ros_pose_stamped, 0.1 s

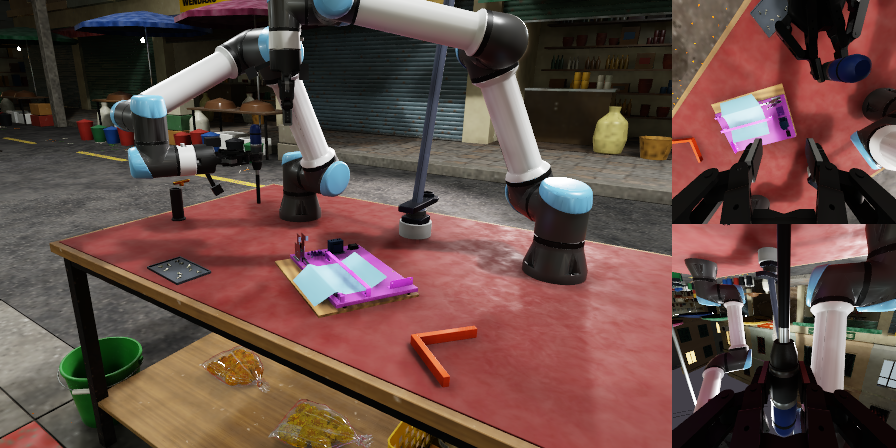R 406 -289 276, -88 47 0, -47 -88 0, 29. L 394 -171 386, 0 0 -100, -73 -68 0, 49. Camera 1262 600 482, -77 -55 -31, -58 81 0
right_pose: {position: {x: 0.4060, y: -0.2886, z: 0.2758}, orientation: {x: -0.687, y: 0.173, z: 0.685, w: 0.170}}
right_gripper: {position: 0.0291}
left_pose: {position: {x: 0.3944, y: -0.1708, z: 0.3857}, orientation: {x: -0.918, y: 0.398, z: -0.001, w: 0.000}}
left_gripper: {position: 0.0487}

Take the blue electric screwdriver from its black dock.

right_pose: {position: {x: 0.4117, y: -0.2389, z: 0.2738}, orientation: {x: -0.685, y: 0.182, z: 0.682, w: 0.179}}
right_gripper: {position: 0.0000}
left_pose: {position: {x: 0.4045, y: -0.1819, z: 0.4017}, orientation: {x: -0.955, y: 0.295, z: -0.001, w: 0.001}}
